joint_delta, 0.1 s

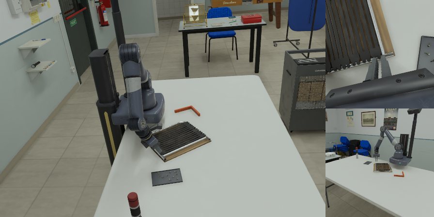R joints 85 52 102 32 45 33, 173 -336 58, 36 25 -90, 57 -82 0, 10. Torso joints 531. Base. Camera 399 -1564 986, -13 87 -48, 99 9 -10

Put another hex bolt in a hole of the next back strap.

R429477487387428666500 B500500500
